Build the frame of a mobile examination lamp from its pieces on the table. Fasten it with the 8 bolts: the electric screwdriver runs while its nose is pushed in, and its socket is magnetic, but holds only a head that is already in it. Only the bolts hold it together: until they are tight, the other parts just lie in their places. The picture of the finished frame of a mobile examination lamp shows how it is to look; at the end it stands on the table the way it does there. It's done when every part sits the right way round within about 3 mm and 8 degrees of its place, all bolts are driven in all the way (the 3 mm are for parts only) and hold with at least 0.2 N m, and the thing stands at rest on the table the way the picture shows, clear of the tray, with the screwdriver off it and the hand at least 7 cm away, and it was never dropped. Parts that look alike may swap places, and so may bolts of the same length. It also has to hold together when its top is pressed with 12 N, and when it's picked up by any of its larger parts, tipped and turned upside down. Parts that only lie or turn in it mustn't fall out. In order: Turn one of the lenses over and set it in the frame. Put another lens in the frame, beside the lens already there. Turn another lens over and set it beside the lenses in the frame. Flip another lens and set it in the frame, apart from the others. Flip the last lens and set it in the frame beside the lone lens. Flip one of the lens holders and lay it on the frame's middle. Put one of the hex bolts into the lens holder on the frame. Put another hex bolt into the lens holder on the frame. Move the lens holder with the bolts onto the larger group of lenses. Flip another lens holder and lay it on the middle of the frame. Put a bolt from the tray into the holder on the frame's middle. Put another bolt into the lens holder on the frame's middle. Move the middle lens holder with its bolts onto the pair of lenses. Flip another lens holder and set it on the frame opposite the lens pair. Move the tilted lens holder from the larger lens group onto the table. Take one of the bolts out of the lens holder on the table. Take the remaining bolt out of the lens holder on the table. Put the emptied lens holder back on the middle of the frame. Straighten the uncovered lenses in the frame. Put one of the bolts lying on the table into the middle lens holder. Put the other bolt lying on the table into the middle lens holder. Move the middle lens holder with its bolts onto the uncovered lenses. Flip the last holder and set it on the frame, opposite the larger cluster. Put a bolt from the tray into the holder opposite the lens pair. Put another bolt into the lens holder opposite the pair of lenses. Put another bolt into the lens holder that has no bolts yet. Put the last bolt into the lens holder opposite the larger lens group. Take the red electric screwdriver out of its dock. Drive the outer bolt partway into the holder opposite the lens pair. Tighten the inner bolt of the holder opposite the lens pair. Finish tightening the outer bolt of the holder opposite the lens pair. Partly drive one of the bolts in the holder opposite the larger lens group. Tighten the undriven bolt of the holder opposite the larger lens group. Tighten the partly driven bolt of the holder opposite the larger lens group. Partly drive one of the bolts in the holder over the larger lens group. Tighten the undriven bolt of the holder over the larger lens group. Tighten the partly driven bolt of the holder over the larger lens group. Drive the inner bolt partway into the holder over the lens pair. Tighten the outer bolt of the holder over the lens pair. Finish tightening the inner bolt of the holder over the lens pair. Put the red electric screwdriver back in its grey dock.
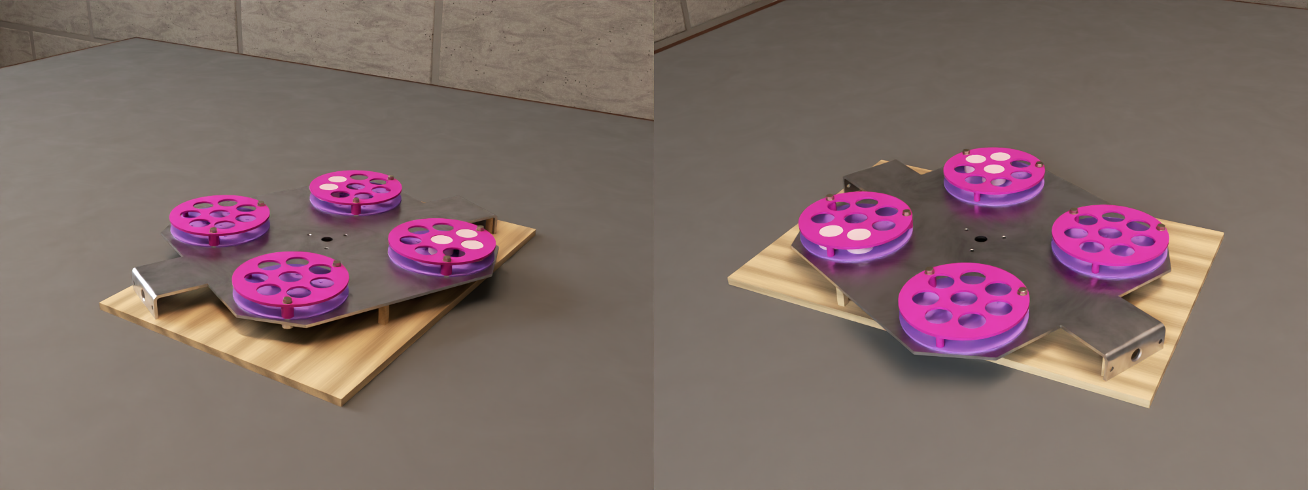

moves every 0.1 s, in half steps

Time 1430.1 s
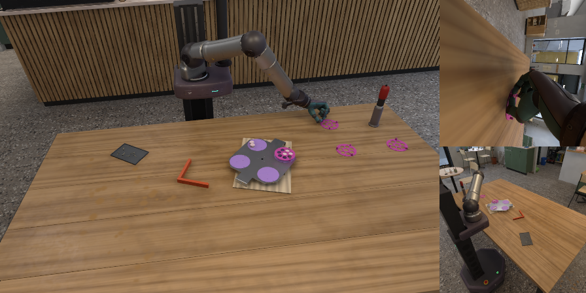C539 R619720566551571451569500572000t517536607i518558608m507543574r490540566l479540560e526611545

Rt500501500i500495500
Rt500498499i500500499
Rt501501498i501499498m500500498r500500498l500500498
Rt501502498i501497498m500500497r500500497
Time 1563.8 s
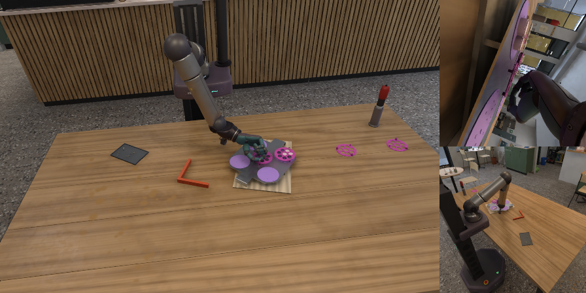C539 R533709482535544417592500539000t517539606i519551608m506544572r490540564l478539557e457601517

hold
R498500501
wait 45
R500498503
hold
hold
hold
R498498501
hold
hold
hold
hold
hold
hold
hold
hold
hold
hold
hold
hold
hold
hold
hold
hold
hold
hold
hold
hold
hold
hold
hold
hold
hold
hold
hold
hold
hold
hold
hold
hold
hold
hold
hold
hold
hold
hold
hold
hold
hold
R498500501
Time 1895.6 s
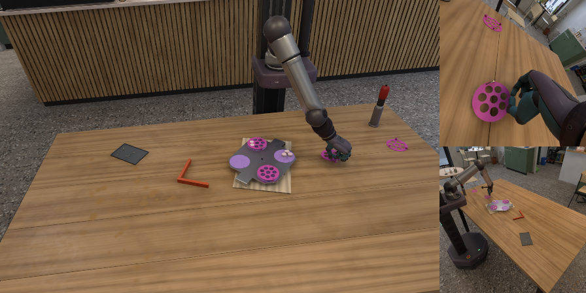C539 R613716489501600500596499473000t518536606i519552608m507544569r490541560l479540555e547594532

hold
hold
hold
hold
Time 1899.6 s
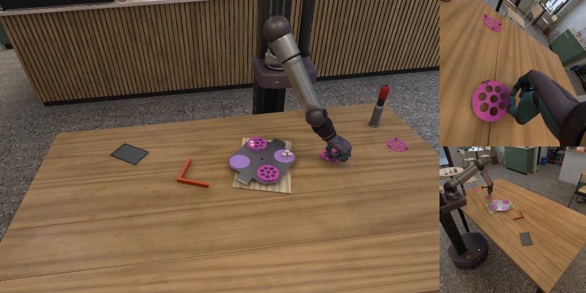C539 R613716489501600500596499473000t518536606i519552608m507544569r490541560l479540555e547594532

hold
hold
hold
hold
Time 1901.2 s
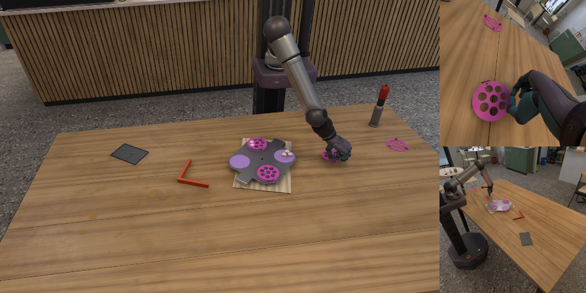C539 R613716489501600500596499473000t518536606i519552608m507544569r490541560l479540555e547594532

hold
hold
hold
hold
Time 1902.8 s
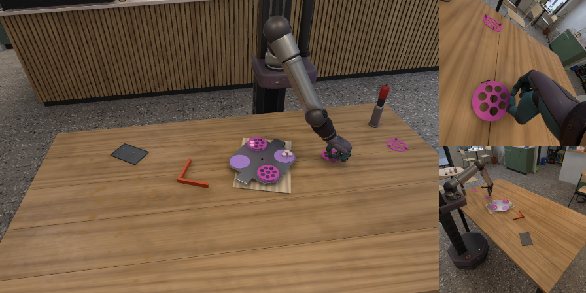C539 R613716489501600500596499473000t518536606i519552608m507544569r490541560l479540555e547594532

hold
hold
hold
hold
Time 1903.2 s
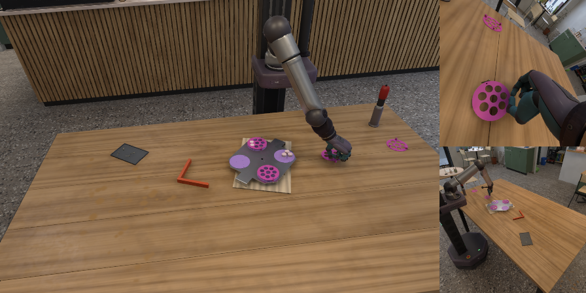C539 R613716489501600500596499473000t518536606i519552608m507544569r490541560l479540555e547594532

hold
hold
hold
hold
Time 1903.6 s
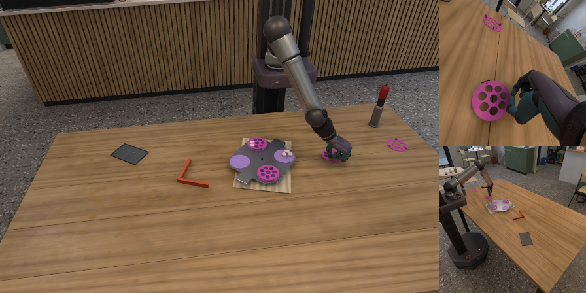C539 R613716489501600500596499473000t518536606i519552608m507544569r490541560l479540555e547594532

hold
hold
hold
hold
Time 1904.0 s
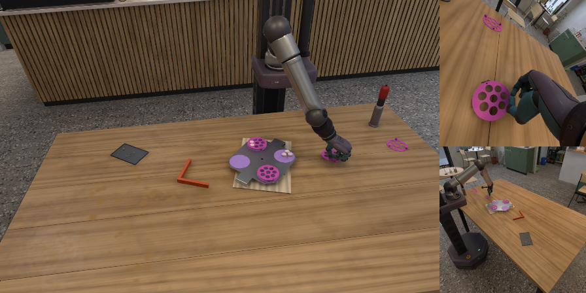C539 R613716489501600500596499473000t518536606i519552608m507544569r490541560l479540555e547594532

hold
hold
hold
hold
hold
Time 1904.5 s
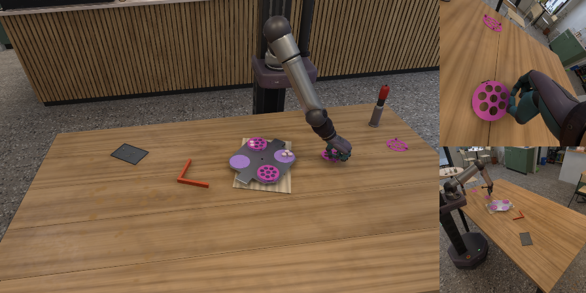C539 R613716489501600500596499473000t518536606i519552608m507544569r490541560l479540555e547594532

hold
Rt500502499
hold
hold
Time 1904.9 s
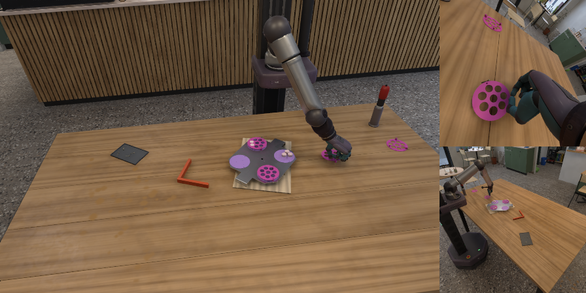C539 R613716489501600500596499473000t518536606i519552608m507544569r490541560l479540555e547594532

hold
hold
hold
hold
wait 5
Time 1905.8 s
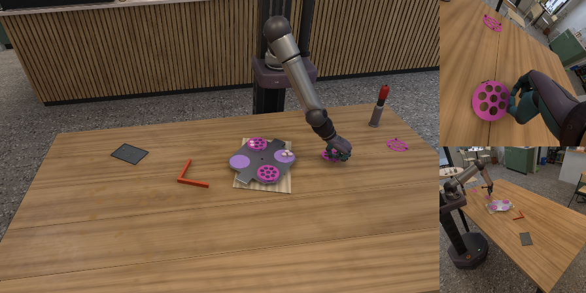C539 R613716489501600500596499473000t518536606i519552608m507544569r490541560l479540555e547594532

hold
hold
hold
hold
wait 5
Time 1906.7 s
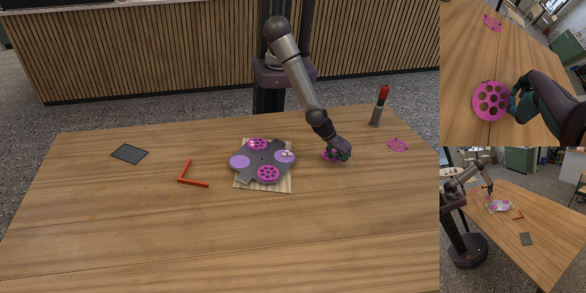C539 R613716489501600500596499473000t518536606i519552608m507544569r490541560l479540555e547594532

hold
hold
hold
hold
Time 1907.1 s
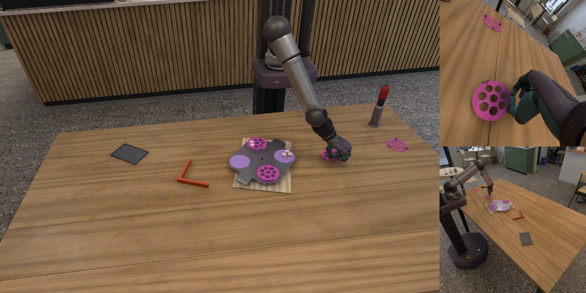C539 R613716489501600500596499473000t518536606i519552608m507544569r490541560l479540555e547594532

hold
hold
hold
hold
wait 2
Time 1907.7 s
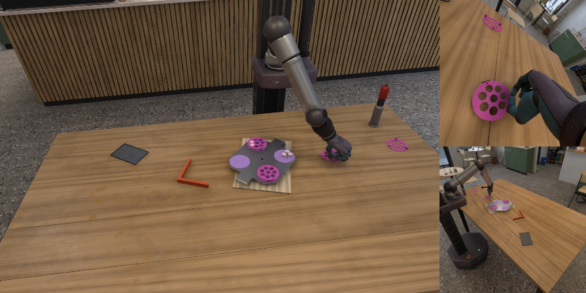C539 R613716489501600500596499473000t518536606i519552608m507544569r490541560l479540555e547594532

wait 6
Ri500497498
hold
Rt500501500
hold
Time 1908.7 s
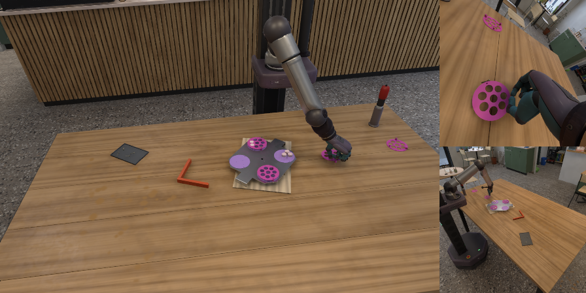C539 R613716489501600500596499473000t518536606i519552608m507544569r490541560l479540555e547594532

Rt500502500
Rt500502499
hold
hold
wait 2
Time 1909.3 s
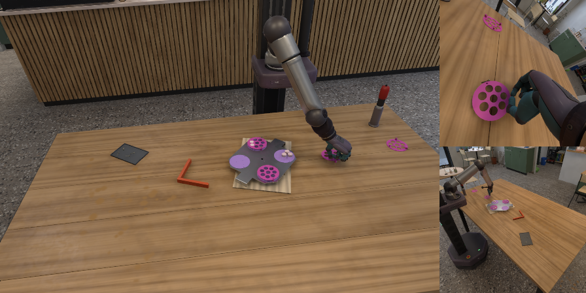C539 R613716489501600500596499473000t518536606i519552608m507544569r490541560l479540555e547594532

hold
hold
hold
hold
hold
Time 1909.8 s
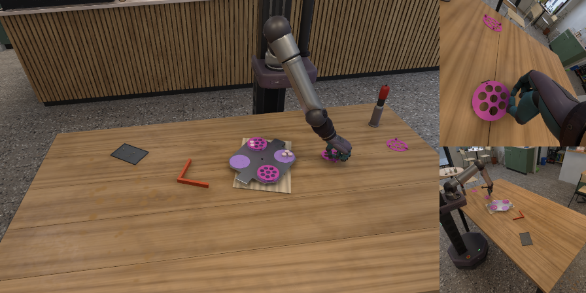C539 R613716489501600500596499473000t518536606i519552608m507544569r490541560l479540555e547594532

hold
hold
hold
hold
hold
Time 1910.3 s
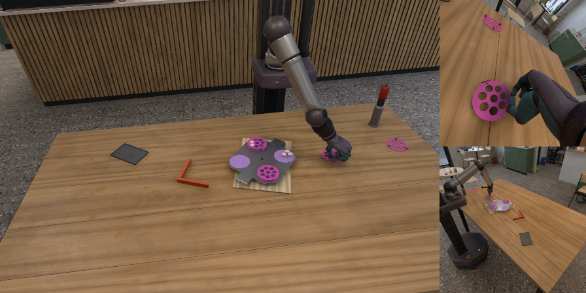C539 R613716489501600500596499473000t518536606i519552608m507544569r490541560l479540555e547594532

hold
hold
hold
hold
hold
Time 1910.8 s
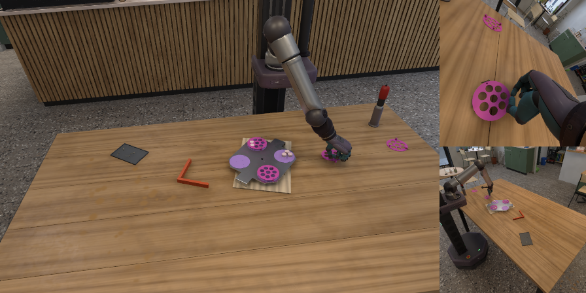C539 R613716489501600500596499473000t518536606i519552608m507544569r490541560l479540555e547594532

hold
hold
hold
hold
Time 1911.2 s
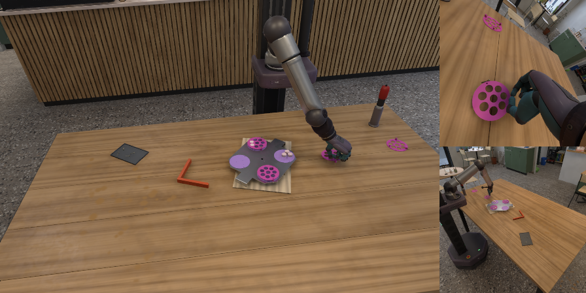C539 R613716489501600500596499473000t518536606i519552608m507544569r490541560l479540555e547594532

hold
hold
hold
hold
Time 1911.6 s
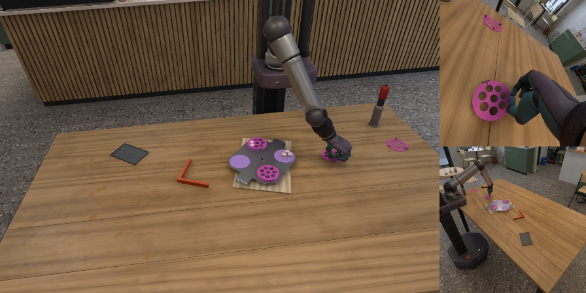C539 R613716489501600500596499473000t518536606i519552608m507544569r490541560l479540555e547594532

hold
hold
hold
hold
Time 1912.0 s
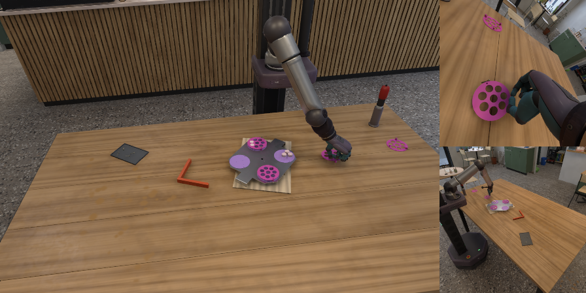C539 R613716489501600500596499473000t518536606i519552608m507544569r490541560l479540555e547594532

hold
hold
hold
hold
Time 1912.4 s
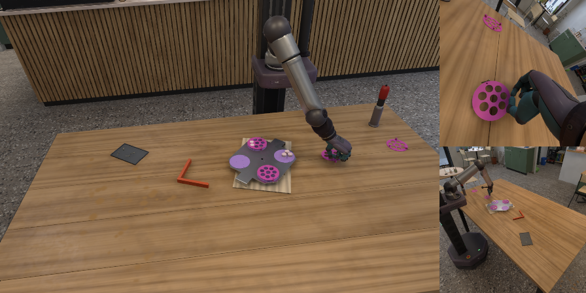C539 R613716489501600500596499473000t518536606i519552608m507544569r490541560l479540555e547594532

hold
hold
hold
hold
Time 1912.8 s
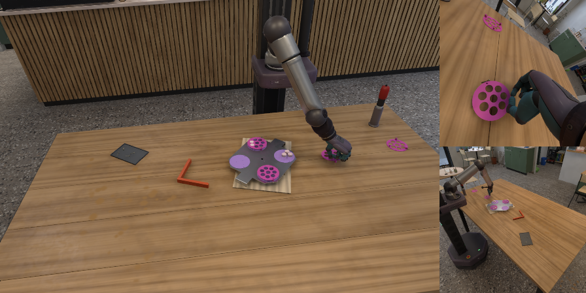C539 R613716489501600500596499473000t518536606i519552608m507544569r490541560l479540555e547594532

hold
hold
hold
hold
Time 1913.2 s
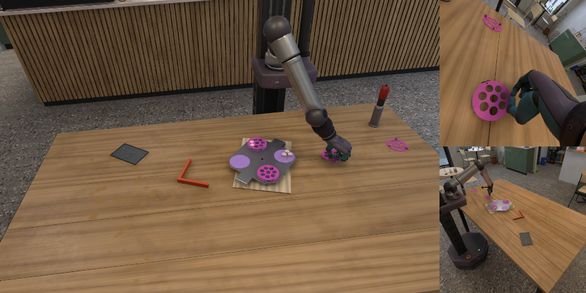C539 R613716489501600500596499473000t518536606i519552608m507544569r490541560l479540555e547594532

hold
hold
hold
hold
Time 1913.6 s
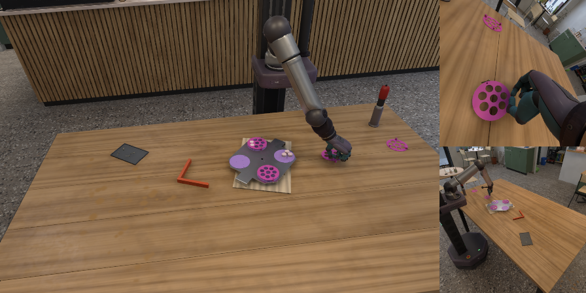C539 R613716489501600500596499473000t518536606i519552608m507544569r490541560l479540555e547594532

hold
hold
hold
hold
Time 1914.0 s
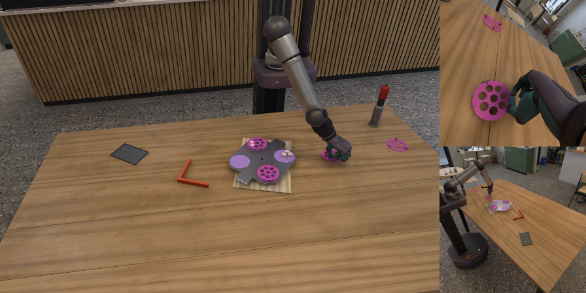C539 R613716489501600500596499473000t518536606i519552608m507544569r490541560l479540555e547594532

hold
hold
hold
hold
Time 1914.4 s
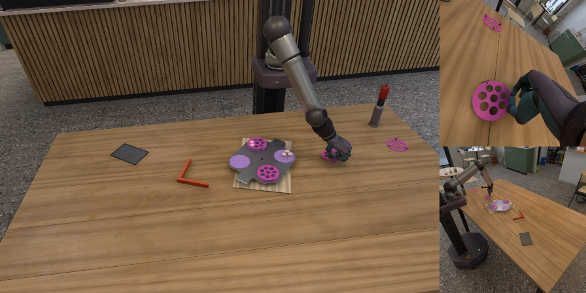C539 R613716489501600500596499473000t518536606i519552608m507544569r490541560l479540555e547594532

hold
hold
hold
hold
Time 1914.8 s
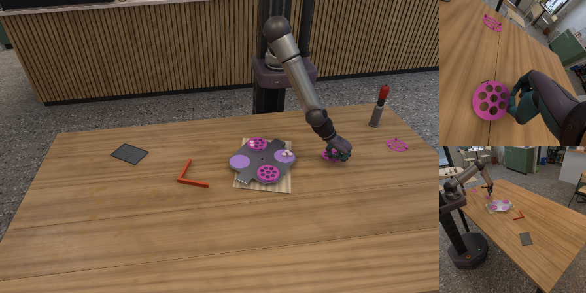C539 R613716489501600500596499473000t518536606i519552608m507544569r490541560l479540555e547594532

hold
hold
hold
hold
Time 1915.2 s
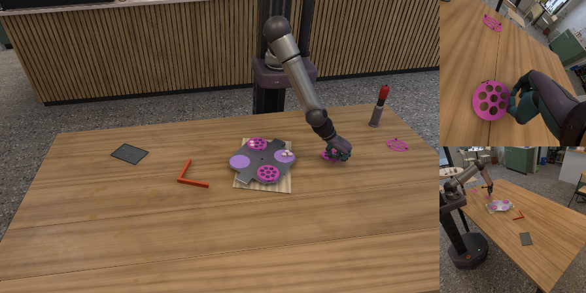C539 R613716489501600500596499473000t518536606i519552608m507544569r490541560l479540555e547594532

hold
hold
hold
hold
